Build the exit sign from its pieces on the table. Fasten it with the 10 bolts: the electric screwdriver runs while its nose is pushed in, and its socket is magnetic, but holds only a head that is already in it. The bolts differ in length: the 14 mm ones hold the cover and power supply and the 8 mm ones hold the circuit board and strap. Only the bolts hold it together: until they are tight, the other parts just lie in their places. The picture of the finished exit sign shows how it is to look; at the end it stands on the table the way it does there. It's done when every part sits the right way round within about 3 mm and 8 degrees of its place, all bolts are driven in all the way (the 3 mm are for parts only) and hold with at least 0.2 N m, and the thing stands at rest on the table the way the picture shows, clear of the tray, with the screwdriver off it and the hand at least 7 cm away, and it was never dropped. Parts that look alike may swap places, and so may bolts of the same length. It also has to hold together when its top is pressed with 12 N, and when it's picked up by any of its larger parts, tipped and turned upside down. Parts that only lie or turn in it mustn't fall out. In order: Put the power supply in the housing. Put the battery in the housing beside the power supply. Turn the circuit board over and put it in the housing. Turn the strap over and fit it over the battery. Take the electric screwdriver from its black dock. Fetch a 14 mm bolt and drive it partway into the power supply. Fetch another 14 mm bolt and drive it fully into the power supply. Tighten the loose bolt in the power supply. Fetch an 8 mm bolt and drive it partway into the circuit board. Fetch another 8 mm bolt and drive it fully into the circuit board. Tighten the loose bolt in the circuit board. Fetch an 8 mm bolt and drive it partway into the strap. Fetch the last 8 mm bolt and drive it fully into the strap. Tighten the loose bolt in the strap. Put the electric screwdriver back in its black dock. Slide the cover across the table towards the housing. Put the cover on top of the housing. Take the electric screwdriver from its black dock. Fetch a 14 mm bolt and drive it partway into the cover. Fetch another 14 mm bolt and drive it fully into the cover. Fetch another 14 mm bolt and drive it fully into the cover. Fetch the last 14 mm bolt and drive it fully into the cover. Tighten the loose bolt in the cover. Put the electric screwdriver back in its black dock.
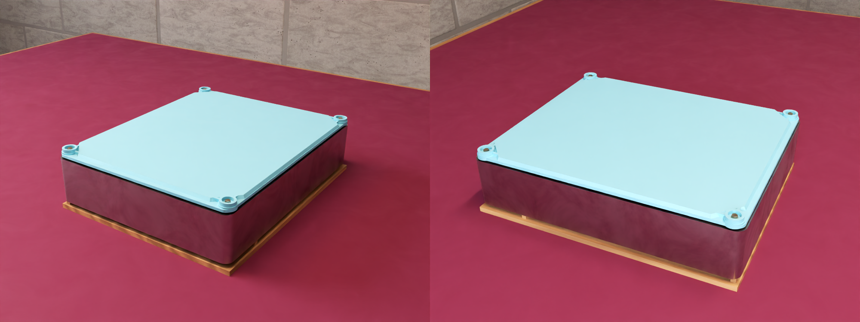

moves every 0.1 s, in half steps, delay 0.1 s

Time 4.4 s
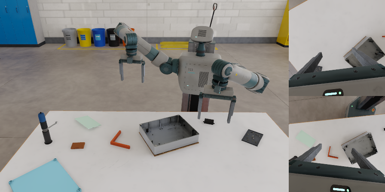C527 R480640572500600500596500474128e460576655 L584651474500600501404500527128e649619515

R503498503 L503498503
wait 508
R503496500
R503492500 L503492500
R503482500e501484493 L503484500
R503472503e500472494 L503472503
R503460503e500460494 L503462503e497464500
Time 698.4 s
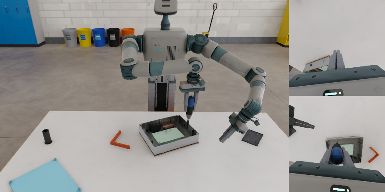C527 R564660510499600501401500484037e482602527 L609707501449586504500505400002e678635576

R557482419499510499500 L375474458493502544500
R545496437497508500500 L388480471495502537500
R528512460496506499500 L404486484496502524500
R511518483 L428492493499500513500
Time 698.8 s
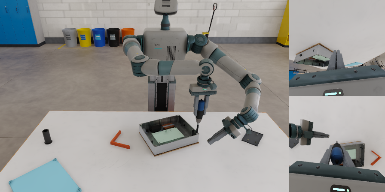C527 R574658496500600501401500489037e496598529 L589704494429570503498501400002e669643571

R501516496 L448496499
R497510500 L469496500
R496506501 L483496503
L492496503e493496493
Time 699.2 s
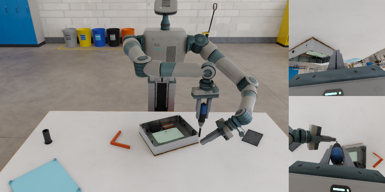C527 R576661493500600500400500491037e498600529 L579703493425566502498501400002e665646569

hold
hold
R497496503
hold
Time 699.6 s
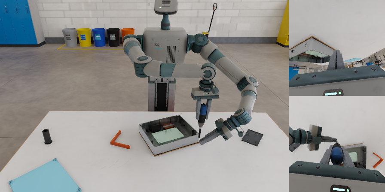C527 R576662493500600500400500491037e498600529 L578703493425566502498501400002e664646568

L499498501
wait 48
R497496503
R499500501
R500504500500498500500
R503508500500496500500
R501510501
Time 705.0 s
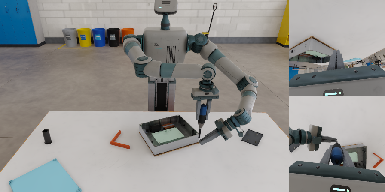C527 R576663493500600500400500490037e498600529 L578703492425566502498501400002e664646568

R501510501
R499508501
R497506503
R497504503 L497496503
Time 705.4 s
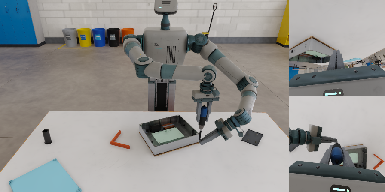C527 R577665493500600500401500489037e499601530 L578703492425566502498501400002e664646568

R494504503
hold
hold
R497496503
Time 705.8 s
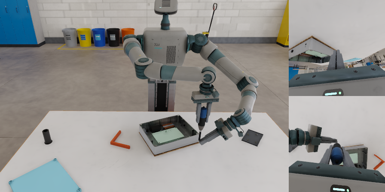C527 R576666493500600500401500489037e499602530 L578703492425566502498501400002e664646568

R500496503
hold
R500496503
R499496504
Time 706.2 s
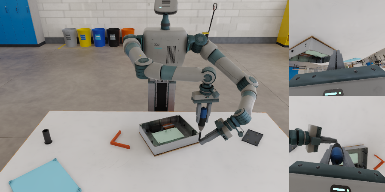C527 R576667493500600500401500489037e499602530 L578703492425566502498501400002e664646568

R497496506
hold
R494496506
hold
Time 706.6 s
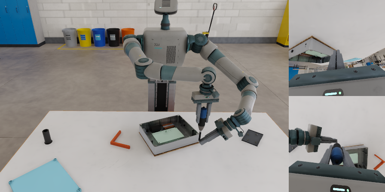C527 R576667493500600500401500489037e499603530 L578703492425566502498501400002e664646568

R494496503
L499496501
R496496499
R499496499
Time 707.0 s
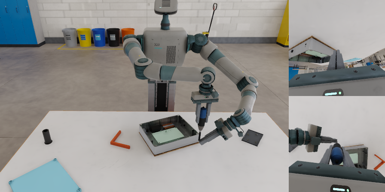C527 R576667493501600500401501489037e498603529 L578703492425566502498501400002e664646568

L500496503
R501498501
R500496503
R499496504499500501500
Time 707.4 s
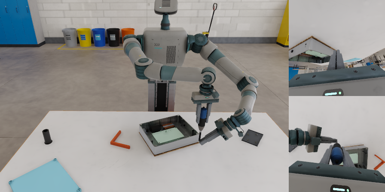C527 R577667493500600501401500489037e499603530 L578703492425566502498501400002e664646568

hold
R496496504
R494496503
hold
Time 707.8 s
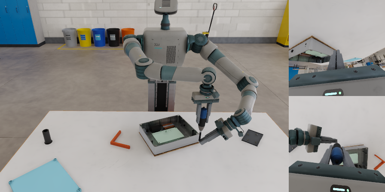C527 R577667493500600500401500489037e499603530 L578703492425566502498501400002e664646568

R496496501
hold
hold
hold
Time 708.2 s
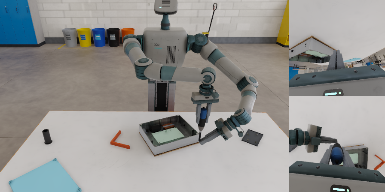C527 R576667493501600500401501489037e499603530 L578703492425566502498501400002e664646568

hold
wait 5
L497498503500500500515
L497498503500500500506
hold
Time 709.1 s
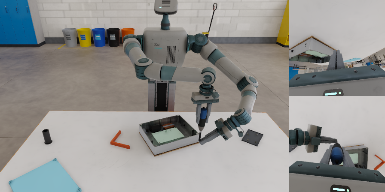C527 R576667493500600500401500489037e499603530 L578703492425566502498501400008e664646568

L499498501497500500497
hold
L499498501500500500497
hold
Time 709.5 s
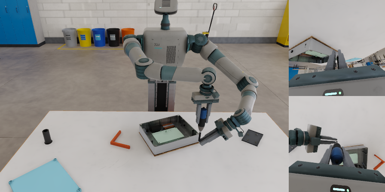C527 R576667493500600500401500489037e499603530 L578703492425566502498500400011e664646568

L497496503
hold
hold
R497490503
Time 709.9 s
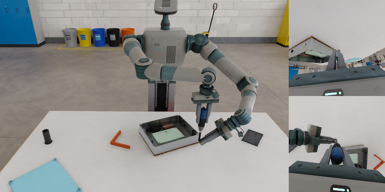C527 R576667493500600500401500489037e499603530 L578703492425566502498501400007e664646568

R496480504
R497472503
R497466503
R499470504
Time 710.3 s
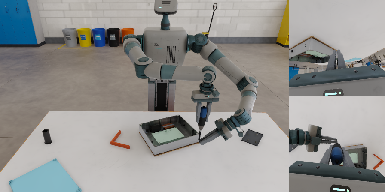C527 R576665493500600500401500489037e499602530 L578703492425566502498501400007e664646568

hold
hold
hold
hold
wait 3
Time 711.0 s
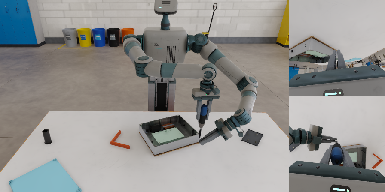C527 R576662493500600500401500489037e499600529 L578703492425566502498501400007e664646568

hold
hold
hold
hold
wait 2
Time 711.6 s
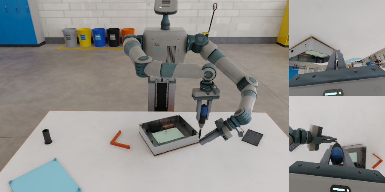C527 R576662493500600500401500489037e499600529 L578703492425566502498501400007e664646568

hold
hold
hold
hold
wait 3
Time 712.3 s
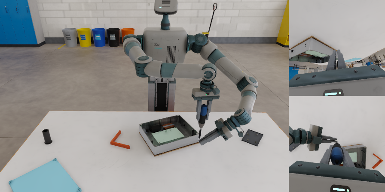C527 R576662493500600500401500489037e499600529 L578703492425566502498501400007e664646568

hold
hold
hold
hold
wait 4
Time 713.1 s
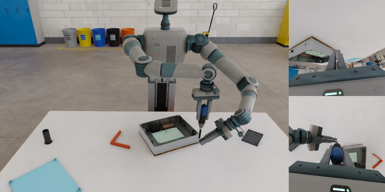C527 R576662493500600500401500489037e499600529 L578703492425566502498501400007e664646568

hold
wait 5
R496494504 L500498503
R489496523500496500500 L520498503499500499500
R481498548500494500500 L545498503
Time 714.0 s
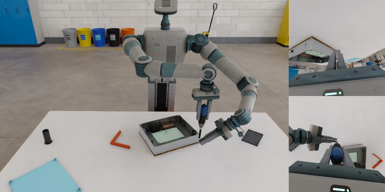C527 R576662493500600500401500489037e499600529 L578703492425566502498501400007e664646568

R471500578500492500500 L574486514494504489500
R464500602500490500500 L591474528491508480500
R458502613501488499500 L595456549488512469500
R456502619503488500500 L591448564487514465540
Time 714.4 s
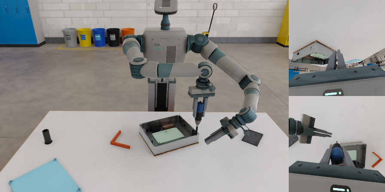C527 R573663503500600499401500485037e491601528 L588701494428569502496498400007e670642572

R456502619503488500500 L585440573488516463540
R457502621501488501500 L584436572488516463535
R457504621501488501500 L585436573490516465500
R457504621501488501500 L585438573491516463500
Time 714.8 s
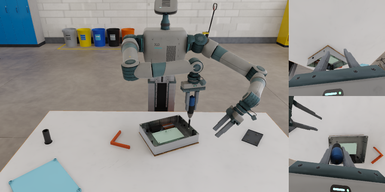C527 R565664523500600499403500478037e481604527 L603692505444583501487493401060e681630580

R457504621503486500500 L585440573491518463500
R458504619503486500500 L584438574493518462500
R457506618501488501500 L584436574494518463500
R458508616501488501500 L584436574494518463500
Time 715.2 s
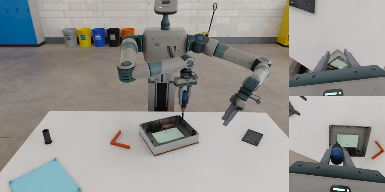C527 R559665542501600499405500470037e475607527 L618682517463593501476491403060e690619588

R461522608501488501500 L587436574497518463500
R465538592501488501500 L587436574497518463500
R475554562 L577440570498518467500
R485562535 L564448560500516472500
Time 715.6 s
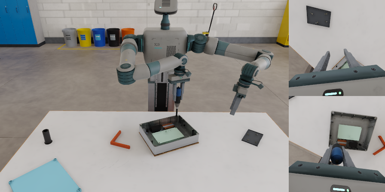C527 R552669560500600499407500464037e475611528 L633672530484599500464494407060e695609597

R494554514500498500500 L546462545501512479500
R497540506 L531474528501506484500
R497522503 L520484517500504492500
R497510503 L511490511500502494500
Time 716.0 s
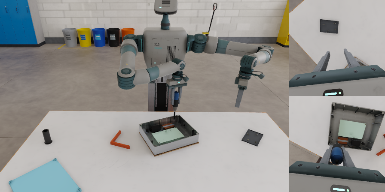C527 R551679564500600500408500462037e474618529 L642665538497600500457499410060e698604603

hold
hold
hold
hold
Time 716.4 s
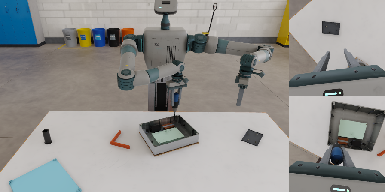C527 R550681564500600500408500462037e474619530 L644664539500600500456500410060e698603604

hold
hold
hold
hold
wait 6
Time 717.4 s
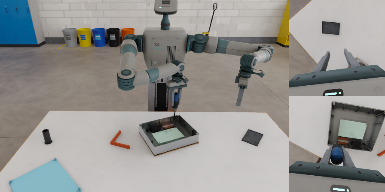C527 R550681564500600500408500462037e474619530 L643664539500600500456500410060e698603604

hold
hold
hold
hold
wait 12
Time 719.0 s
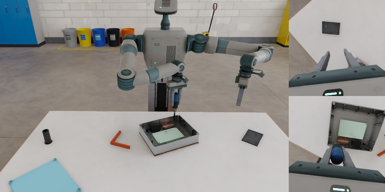C527 R550681564500600500408500462037e474619530 L643664539500600500456500410060e698603604

hold
hold
hold
hold
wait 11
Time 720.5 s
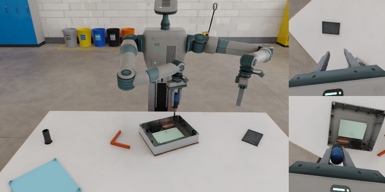C527 R550681564500600500408500462037e474619530 L643664539500600500456500410060e698603604

hold
hold
hold
hold
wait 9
